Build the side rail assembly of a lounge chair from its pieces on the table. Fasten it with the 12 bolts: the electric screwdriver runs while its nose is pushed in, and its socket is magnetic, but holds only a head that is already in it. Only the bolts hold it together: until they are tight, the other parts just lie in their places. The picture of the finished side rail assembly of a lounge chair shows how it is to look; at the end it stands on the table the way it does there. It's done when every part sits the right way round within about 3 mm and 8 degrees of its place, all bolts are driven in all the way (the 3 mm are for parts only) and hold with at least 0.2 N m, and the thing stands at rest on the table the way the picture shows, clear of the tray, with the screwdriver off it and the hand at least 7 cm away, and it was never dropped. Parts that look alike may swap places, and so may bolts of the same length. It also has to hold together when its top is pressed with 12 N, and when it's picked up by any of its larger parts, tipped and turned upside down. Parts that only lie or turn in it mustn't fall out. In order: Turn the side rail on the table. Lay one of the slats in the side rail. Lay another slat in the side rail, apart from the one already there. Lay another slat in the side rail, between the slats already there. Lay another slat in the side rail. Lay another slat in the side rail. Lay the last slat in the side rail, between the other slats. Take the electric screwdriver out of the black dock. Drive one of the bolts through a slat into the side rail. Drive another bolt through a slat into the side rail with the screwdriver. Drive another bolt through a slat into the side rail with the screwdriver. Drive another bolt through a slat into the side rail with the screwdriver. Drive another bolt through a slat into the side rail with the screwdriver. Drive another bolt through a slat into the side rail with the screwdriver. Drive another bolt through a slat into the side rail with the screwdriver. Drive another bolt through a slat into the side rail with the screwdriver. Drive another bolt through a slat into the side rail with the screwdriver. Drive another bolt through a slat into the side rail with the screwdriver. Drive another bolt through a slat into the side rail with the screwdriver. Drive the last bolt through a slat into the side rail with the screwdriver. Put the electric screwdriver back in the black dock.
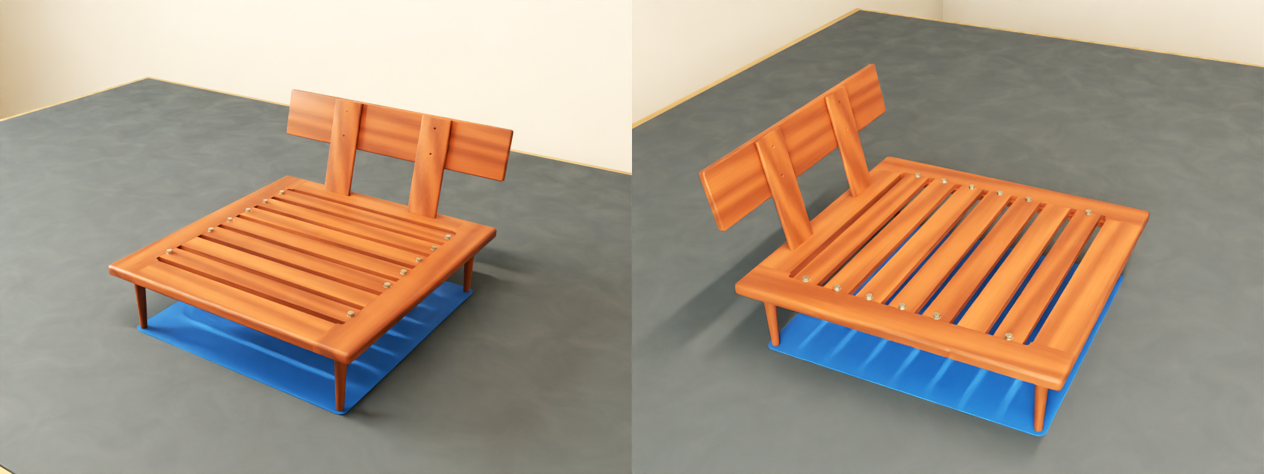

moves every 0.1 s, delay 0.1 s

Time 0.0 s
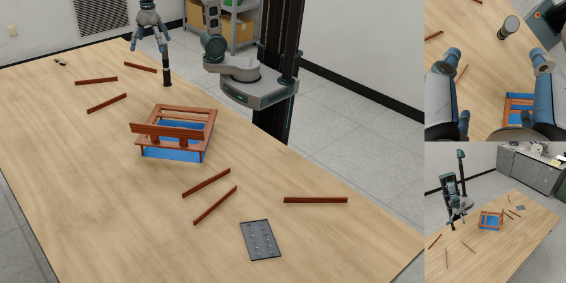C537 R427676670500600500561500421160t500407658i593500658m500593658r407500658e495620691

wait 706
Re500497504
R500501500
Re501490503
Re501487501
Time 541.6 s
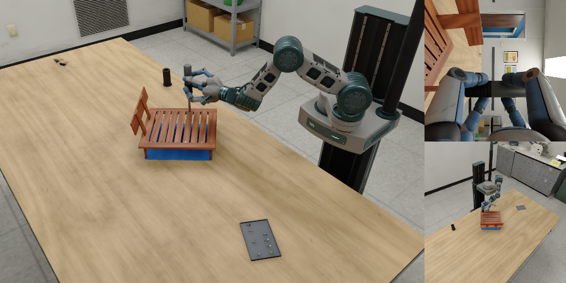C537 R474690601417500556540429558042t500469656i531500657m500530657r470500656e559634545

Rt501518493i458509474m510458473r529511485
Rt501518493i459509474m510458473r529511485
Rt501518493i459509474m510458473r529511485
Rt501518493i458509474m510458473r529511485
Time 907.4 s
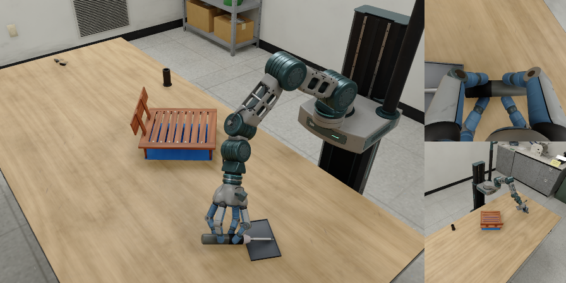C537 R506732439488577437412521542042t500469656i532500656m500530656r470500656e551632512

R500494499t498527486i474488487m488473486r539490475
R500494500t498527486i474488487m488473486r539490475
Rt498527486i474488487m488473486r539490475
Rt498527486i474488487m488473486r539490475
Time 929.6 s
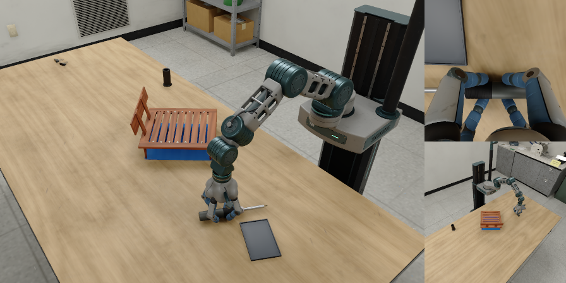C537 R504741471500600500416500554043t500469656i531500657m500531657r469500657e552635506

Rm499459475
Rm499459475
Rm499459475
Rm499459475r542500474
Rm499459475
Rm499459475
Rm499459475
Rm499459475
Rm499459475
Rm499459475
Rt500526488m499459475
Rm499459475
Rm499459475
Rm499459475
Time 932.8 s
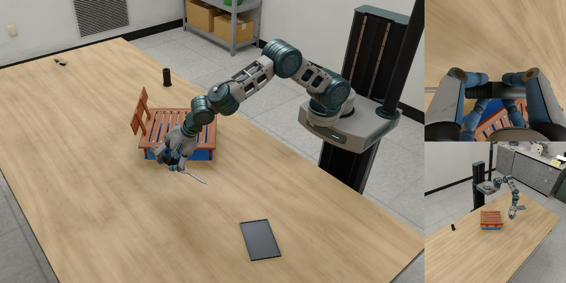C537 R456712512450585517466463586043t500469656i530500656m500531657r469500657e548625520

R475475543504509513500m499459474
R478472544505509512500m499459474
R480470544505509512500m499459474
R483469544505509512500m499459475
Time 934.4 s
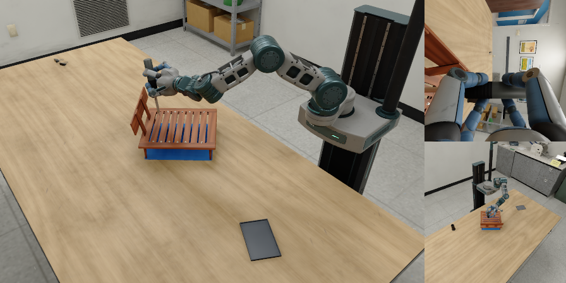C537 R439678593430514571544431557043t500469656i530500656m500531656r469500657e538632538

R508509529511504508500i460499476m499460475r541499474
R505516519507503505500i460499476m499460475r541499474
R503517508i460499476m499460475r541499474
R502514503i460499476m499460475r541499474
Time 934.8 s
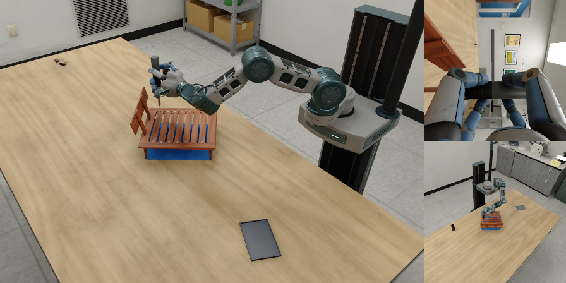C537 R441683602433500574552429547043t500469656i530500656m500531656r469500657e533642540

R501508500i460499476m499460475r541499474
R500503500i460499476m499460475r541499474
Ri460499476m499460475r541499474
Ri460499476m499460475r541499474
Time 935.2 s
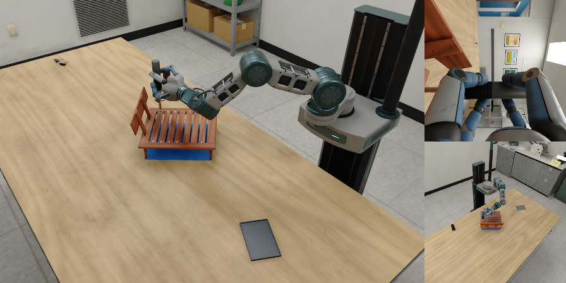C537 R441685602433500574552429547043t500469656i530500656m500531656r469500657e532644540

Ri460499476m499460475r541499474
Ri460499476m499459475r541499474
Ri460499476m499459475r541499474
Ri460499476m499460475r541499474
Ri460499476m499460475r541499474
Ri460499476m499459475r541499474
Ri460499476m499459475r541499474
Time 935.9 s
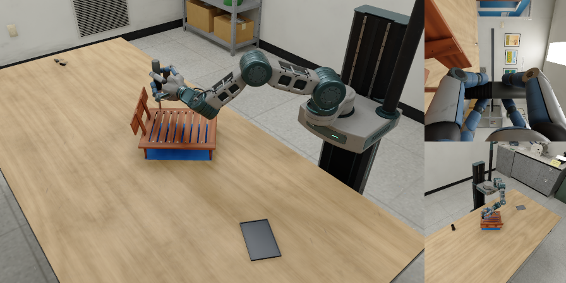C537 R441685602433500574552429547043t500469656i530500656m500531657r469500657e532644540

Ri460499476m499459475r541499474
Ri460499476m499459475r541499474
Ri460499475m499459475r541499474
Ri460499475m499459475r541499474
Ri460499475m499459475r541499474
Rt500525489i460499476m499459475r541499474
Ri460499476m499459475r541499474
Ri460499475m498459475r541499474
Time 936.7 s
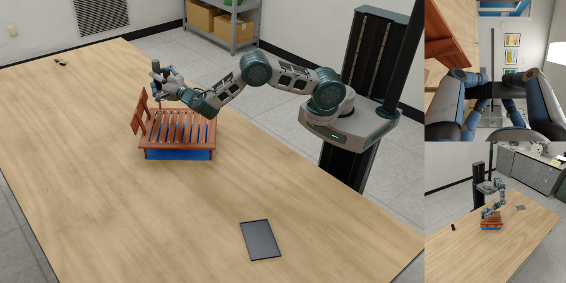C537 R441685602433500574552429547043t500469656i530500656m500531657r469500657e532644540

Ri460499475m498459475r541499474
Ri460499475m498459475r541499474
Ri460499475m498459474r541499473
Ri460499475m498459475r541499474
Ri460499475m498459475r541499474
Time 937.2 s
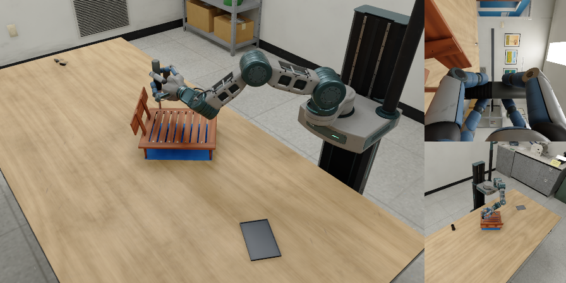C537 R441685602433500574552429547043t500469656i530500656m500531657r469500657e532644540

Ri460499475m498459475r541499474
Ri460499475m498459475r541499474
Ri460499475m498459475r541499474
R500499501i460499475m498459475r541499474
R500500503i460498475m498459475r541499474
R500501503i460498475m498459475r541498474
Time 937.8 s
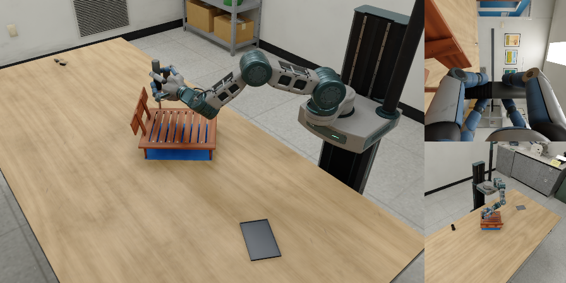C537 R441685603433500574552429547043t500469656i530500656m500531657r469500657e532644540

R500502502i460498475m498459475r541498474
R500502500i460498475m498459475r541498474
Ri460498475m498459475r541498474
R501500500i460498475m498459475r541498474
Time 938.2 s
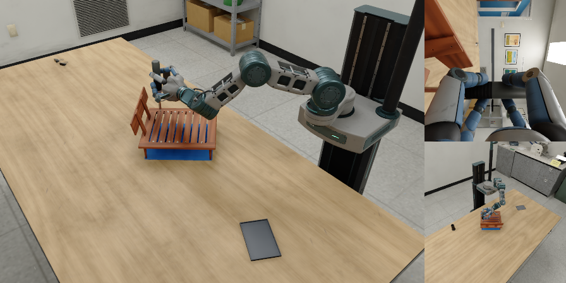C537 R441686603433500574552429547043t500469656i530500656m500531657r469500657e532644541

R501500500i460498475m498459475r541498474
R501501500i460498475m498459475r541498474
Ri460498475m498459475r541498474
R501500500i460498475m498459475r541498474
R500501500i460498475m498459475r541498474
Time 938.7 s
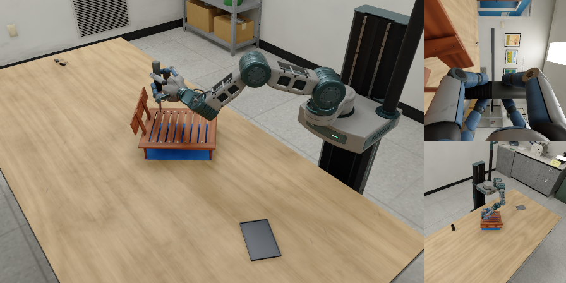C537 R441687603433500574552429547043t500469656i530500656m500531657r469500657e532645541

R500502500i460498475m498459475r541498474
Ri460498475m498459475r541498474
R500501500i460498475m498459475r541498474
Ri460498475m498459475r541498474
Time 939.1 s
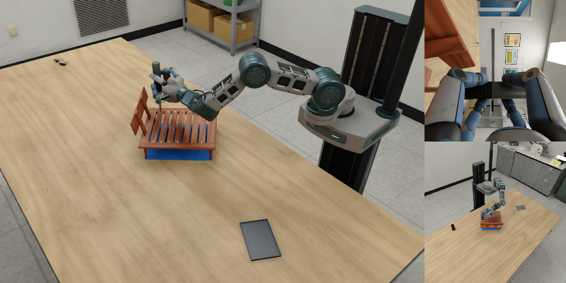C537 R441688603433500574552429547043t500469656i530500656m500531657r469500657e531646541

R501501500i460498475m498459475r541498474
R502500500i460498475m498459475r541498474
R501500501i460498475m498459475r541498474
R498500502i460498475m498459475r541498474
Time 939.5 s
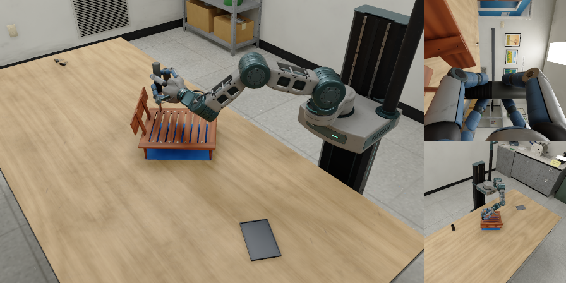C537 R441688603433500574552429547043t500469656i530500656m500531657r469500657e531646541

R498500500i460498475m498459475r541498474
R501500498i460498475m498459475r541498474
R502500499501500500500i460498475m498459475r541498474
R501500502i460498475m498459475r541498474
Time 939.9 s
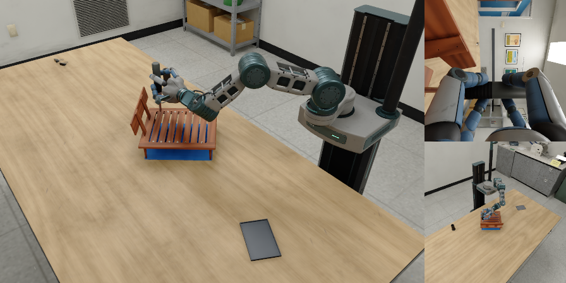C537 R441688603433500574552429547043t500469656i530500656m500531657r469500657e531646540

R499500502i460498475m498459475r541498474
R498500500i460498475m498459475r541498474
R499500499i460498475m498459475r541498474
R501501499t500524489i460498475m498459475r541498474
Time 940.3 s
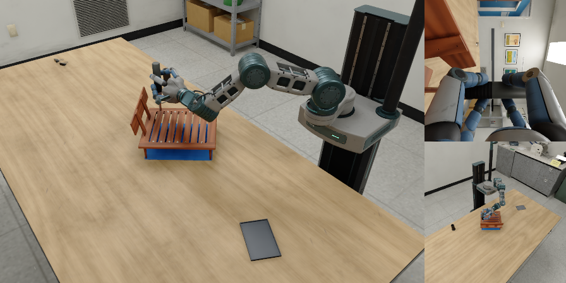C537 R441688603433500574552429547042t500469656i530500656m500531657r469500657e531646541

Ri460498475m498459475r541498474
R501500500i460498475m498459475r541498474
R500500500i460498475m498459475r541498474
Ri460498475m498459475r541498474
Ri460498475m498459475r541498474
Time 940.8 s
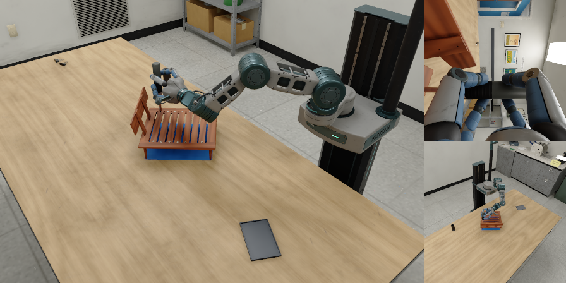C537 R441688603433500574552429547043t500469656i530500656m500531656r469500657e531646540

Ri460498475m498459475r541498474
Ri460498475m498459475r541498474
Ri460498475m498459475r541498474
Ri460498475m498459475r541498474
Ri460498475m498459475r541498474
Ri460498475m498459475r541498474
Ri460498475m498459475r541498474
Ri460498475m498459475r541498474
Ri460498475m498459475r541498474
Ri460498475m498459475r541498474
Ri460498475m498459475r541498474
Ri460498475m498459475r541498474
Ri460498475m498459475r541498474
Ri460498475m498459475r541498474
Ri460498475m498459475r541498474
Ri460498475m498459475r541498474
Ri460498474m498459474r541498473
Ri460498474m498459474r541498473
Ri460498475m498460475r541498474
Ri460498475m498460475r541498474
Ri460498475m498460475r541498474
Ri460498475m498460475r541498474
Ri460498475m498460475r541498474
Ri460498475m498460475r541498474
Ri460498475m498460475r541498474
Ri460498475m498460475r541498474
Ri460498475m498460475r541498474
Ri460497475m498460475r541498474
Ri460497475m498460475r541498474
Ri460497475m498460475r541497474
Ri460497475m498460475r541497474
Ri460497475m498460475r541497474
R500499501i460497475m498460475r541497474
R501498501i460497475m498460475r541497474
R501497501i460497475m498460475r541497474
Ri460497475m498460475r541497474
Ri460497475m498460475r541497473
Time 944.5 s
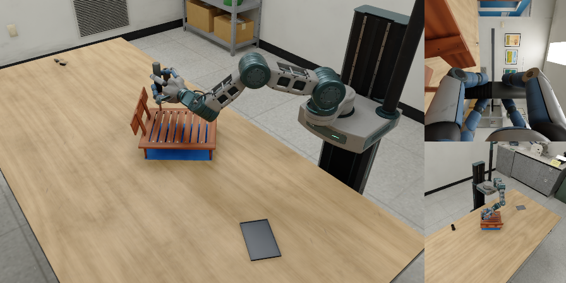C537 R441688603433500574552429547043t500469656i530500656m500531656r469500657e531646541

R500498500i460497475m498460475r541497474
Ri460497475m498460475r541497474
Ri460497475m498460475r541497474
Ri460497475m498460475r541497474
Ri460497475m498460475r541497474
Ri460497475m498460475r541497473
R500500500i460497475m498460475r541497473
Ri460497475m498460475r541497474
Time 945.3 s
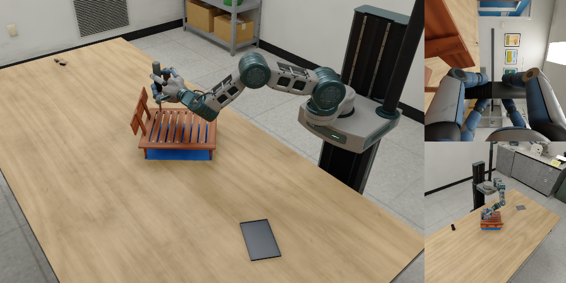C537 R441688603433500574552429547043t500469656i530500656m500531656r469500657e531646541

R500500499i460497475m498460475r541497474
Ri460497475m498460475r541497474
R502499500i460497475m498460475r541497474
R502500501i460497475m498460475r541497474
R499500501i460497475m498460475r541497473
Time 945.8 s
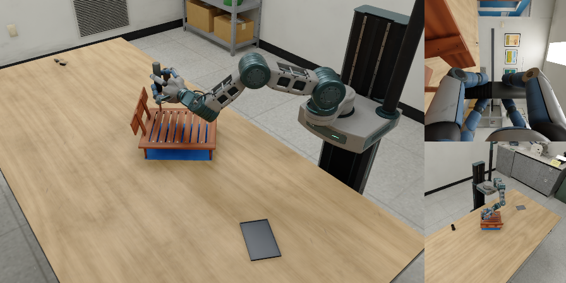C537 R442688603433500574552429547043t500469656i530500656m500531656r470500657e531646540

R498500500i460497475m498460475r541497473
R500500499i460497475m498460475r541497474
R502500499i460497475m498460475r541497474
R501500500i460497475m498460475r541497474
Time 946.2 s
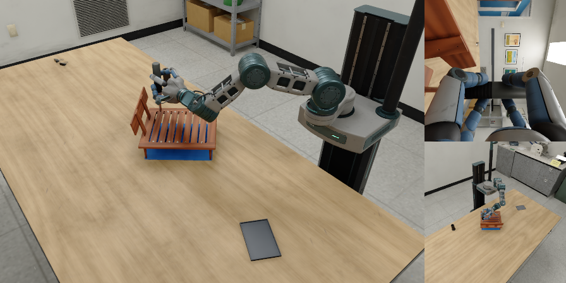C537 R441688603433500574552429547043t500469656i530500656m500531656r470500657e531646540

Ri460497475m498460475r541497474
Ri460497475m498460475r541497474
Ri460497474m498460475r541497473
Ri460497474m498460475r541497473
Ri460497475m498460475r541497474
Ri460497475m498460475r541497474
Ri460497475m498460475r541497474
Ri460497474m498460475r541497473
Ri460497474m498460475r541497473
Ri460497474m498460475r541497473
Ri460497475m498460475r541497474
Ri460497474m498460475r541497473
Ri460497474m498460475r541497473
Ri460497474m498460475r541497473
Ri460497474m498460475r541497473
Ri460497474m498460475r541497473
Ri460497474m498460475r541497473
Ri460497474m498460475r541497473
Ri460497474m498460475r541497473
Ri460497474m498460475r541497473
Ri460497474m498460475r541497473
Ri460497474m498460475r541497473
Ri460497474m498460475r541497473
Ri460497474m498460475r541497473
Ri460497475m498460476r541497474
Ri460497475m498460476r541497474
Ri460497474m498460475r541497473
Ri460497474m498460475r541497473
Ri460497474m498460475r541497473
Ri460497475m498460476r541497474
Ri460497475m498460476r541497474
Ri460497475m498460476r541497474
R500499500i460497474m498460475r541497473
R500498499i460497474m498460475r541497473
R499498499i460497475m498460476r541497474
R498498499i460497475m498460476r541497474
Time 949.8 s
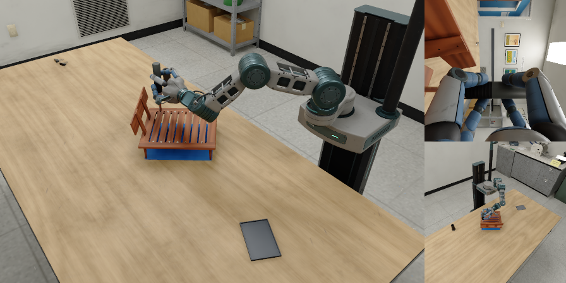C537 R441688603433500574552429547042t500469656i530500656m500531656r470500656e531646540

R500498499i460497474m498460475r541497473
R503499499i460497474m498460475r541497473
R502499501i460497475m498460476r541497474
R499500503i460497475m498460476r541497474
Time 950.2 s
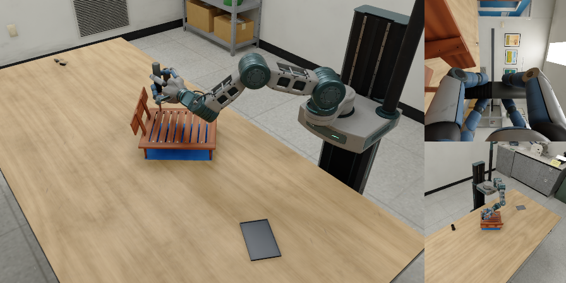C537 R442688602433500574552429547043t500469656i530500656m500531656r470500656e531646540

R498500501i460497475m498460476r541497474
R500499497i460497475m498460476r541497474
R502499498i460497475m498460476r541497474
R502500502i460496475m498460476r541497474
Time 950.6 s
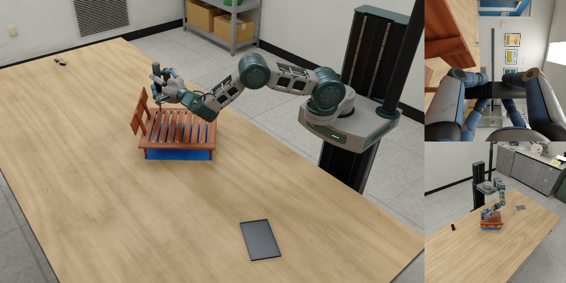C537 R441688602433500574552429547042t500469656i530500656m500531656r469500657e531646540

Ri460496475m498460476r541497474
R500501501i460496475m498460476r541496474
R500500499i460496475m498460476r541496474
Ri460496475m498460476r541496474
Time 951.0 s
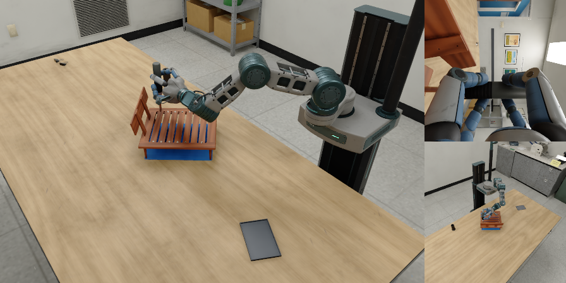C537 R441688603433500574552429547043t500469656i530500656m500531656r470500656e531646540

Ri460496475m498460476r541496474
R500500500i460496475m498460476r541496474
Ri460496475m498461476r541496474
Ri460496475m498461476r541496474
Ri460496475m498461476r541496474
Ri460496475m498461476r541496474
Ri460496475m498461476r541496474
Ri460496475m498461476r541496474
Ri460496475m498461476r541496474
Ri460496475m498461476r541496474
Ri460496475m498461476r541496474
Ri460496475m498461476r541496474
Ri460496475m498461476r541496474
Ri460496475m498461476r541496474
Ri460496475m498461476r541496474
Ri460496475m498461476r541496474
Ri460496475m498461476r541496474
Ri460496475m498461476r541496474
Ri460496475m498461476r541496474
Rt500524490i460496475m498461476r541496474
Ri460496475m498461476r541496474
Ri460496475m498461476r541496474
Ri460496475m498461476r541496474
Rt500524489i460496474m498461476r541496474
Ri460496474m498461476r541496474
Ri460496474m498461476r541496474
Ri460496475m498461476r541496474
Ri460496475m498461476r541496474
R500502500i460496474m498461476r541496474
R500503500i460496474m498461476r541496474
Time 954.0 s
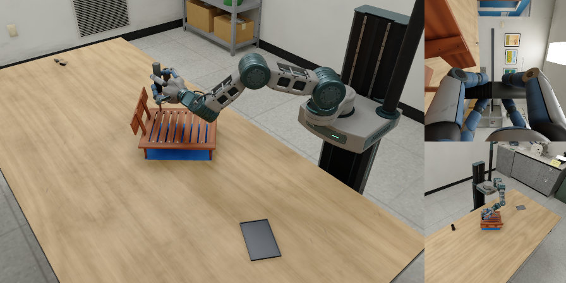C537 R441688603433500574552429547042t500469657i530500656m500531656r470500656e531647540

R500504500i460496474m498461476r541496474
Ri460496474m498461476r541496474
Ri460496474m498461476r541496474
R500504500i460496474m498461476r541496474
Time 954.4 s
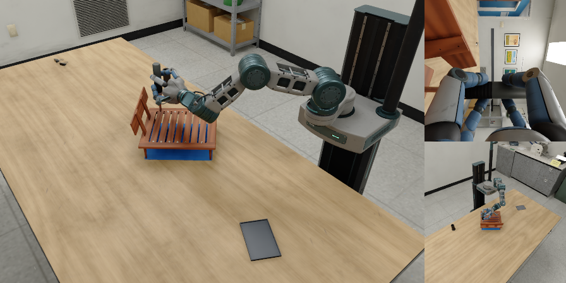C537 R441689603433499574552429547042t500469657i530500656m500531656r470500656e531647540

Ri460496474m498461476r541496474
Ri460496474m498461476r541496474
R500504500i460496474m498461476r541496474
Ri460496474m498461476r541496474
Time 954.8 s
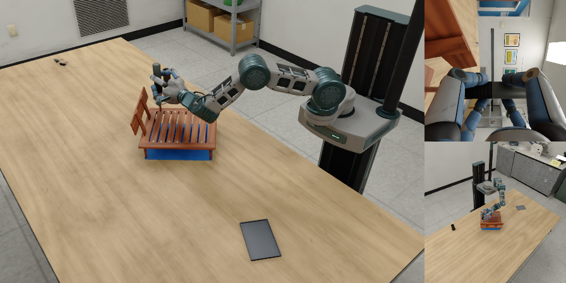C537 R441689603433499574553429547042t500469657i530500656m500531656r470500656e531647540

R499505500i460496474m498461476r541496474
Ri460496474m498461476r541496474
R500504500i460496474m498461476r541496474
Ri460496474m498461476r541496474
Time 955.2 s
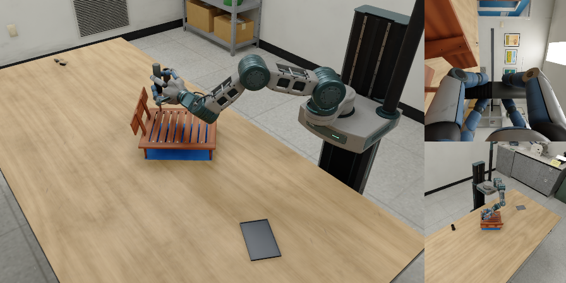C537 R441689603433499574553429546042t500469657i530500656m500531656r470500656e531648540

R500504500i460496474m498461476r541496474
Ri460496474m498461476r541496474
Ri460496474m498461476r541496474
R500505500i460496474m498461476r541496474
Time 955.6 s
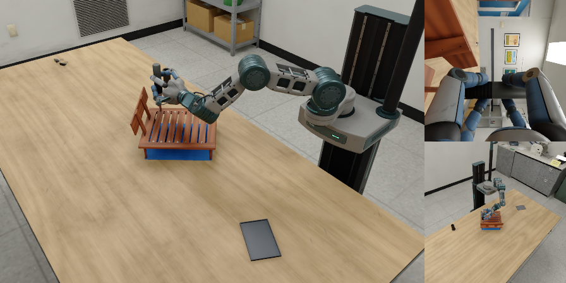C537 R441689603433499574553429546042t500469657i530500656m500531656r470500656e531648540

Ri460496474m498461476r541496474
Ri460496474m498461476r541496474
Ri460496474m498461476r541496474
Ri460496474m498461476r541496474
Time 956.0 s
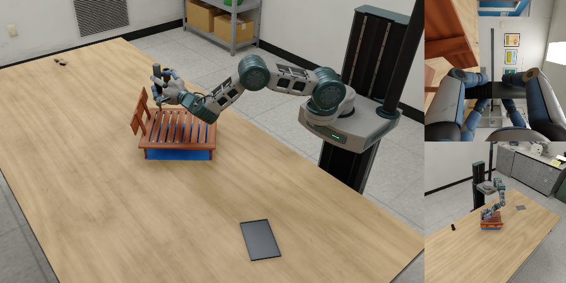C537 R441690603433499574553429546042t500469657i530500656m500531656r470500656e531648540

Ri460496474m498461476r541496474
Ri460496474m498461476r541496474
Ri460496474m498461476r541496474
R500505500i460496474m498461476r541496474
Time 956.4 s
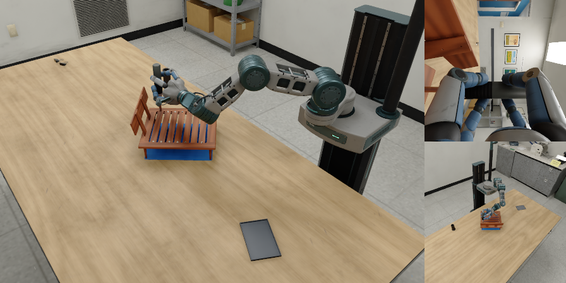C537 R441690603433499574553429547042t500469657i530500656m500531656r470500656e531648540

Ri460496474m498461476r541496474
Ri460496474m498461476r541496474
Ri460496474m498461476r541496474
Ri460496474m498461476r541496474
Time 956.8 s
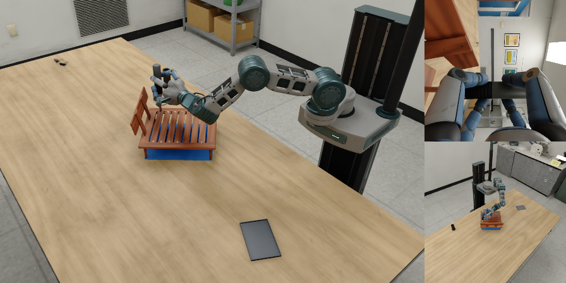C537 R442690603433499574553429547042t500469657i530500656m500531656r470500656e531648540

Ri460496474m498461476r541496474
Ri460496474m498461476r541496474
Ri460496474m498461476r541496474
R499504500i460496474m498461476r541496474
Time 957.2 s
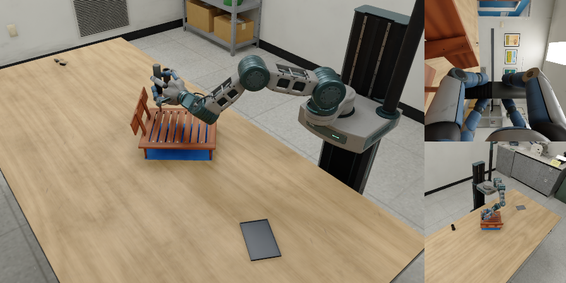C537 R442690603433499574553429547042t500469657i530500656m500531656r470500656e531648540

Ri460496474m498461476r541496474
R500505500i460496474m498461476r541496474
R500504500i460496474m498461476r541496474
Ri460496474m498461476r541496474
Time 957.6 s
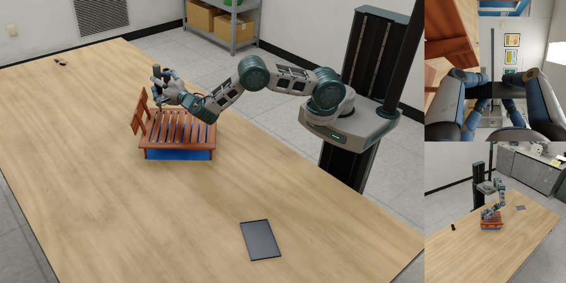C537 R441690602433499574552429547042t500470656i530500656m500531657r469500657e531648540

Ri461496475m498461476r541496474
Ri460496475m498461476r541496474
Ri460496475m498461476r541496474
Ri460496475m498461476r541496474
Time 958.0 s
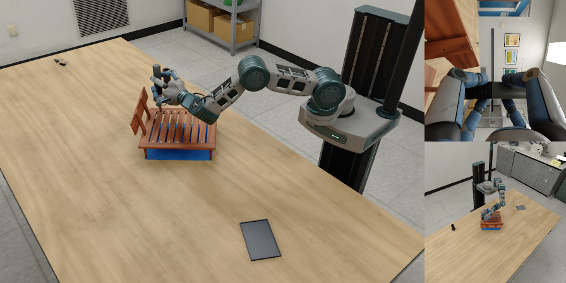C537 R441690603433499574553429547042t500470656i530500656m500531656r469500657e531648540

Ri460496475m498461476r541496474
Ri460496475m498461476r541496474
Ri460496475m498461476r541496474
Ri460496475m498461476r541496474
Ri460496475m498461476r541496474
Ri460496475m498461476r541496474
Ri461496475m498461476r541496474
Ri461496475m498461476r541496474
Ri461496475m498461476r541496474
Ri461496475m498461476r541496474
R500503500i461496475m498461476r541496474
R500501500i461496475m498461476r541496474
R500499500i461496475m498461476r541496474
R500498500i461496475m498461476r541496474
R500497500i461496475m498461476r541496474
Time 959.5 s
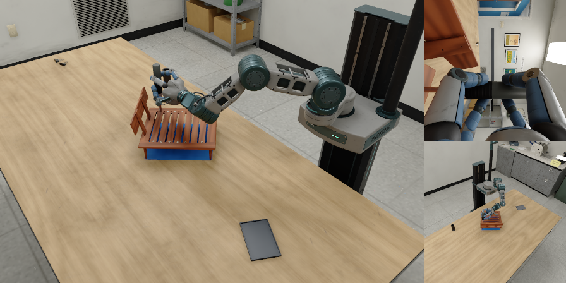C537 R441689603433500574552429547042t500470656i530500656m500531656r469500657e531647540

R500497500i461496475m498461476r541496473
R500495500i461496475m498461476r541496473
R500493500i461496475m498461476r541496473
R500491500i461496475m498461476r541496473
